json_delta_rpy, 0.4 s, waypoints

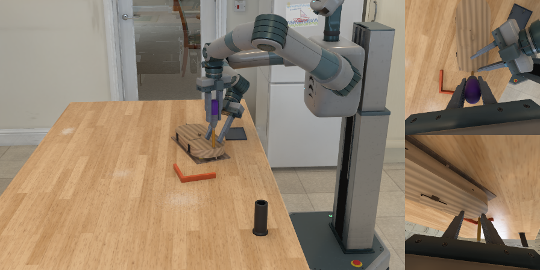R 540 124 839, 44 55 -71, -78 63 0, 50. L 543 173 943, 1 -1 -100, -87 -50 0, 34. Base. Camera 646 1947 1562, -3 -93 -36, -100 4 -1

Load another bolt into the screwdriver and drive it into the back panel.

{"right": {"position": {"x": -0.1, "y": 0.1, "z": 0.0}}, "left": {"position": {"x": -0.4, "y": -0.5, "z": -2.6}, "rotation": {"roll": 0.1, "pitch": 0.2, "yaw": 0.0}, "grip": 0.19}, "base": {"forward": -0.2, "left": 0.0, "turn_left": 0.0}}
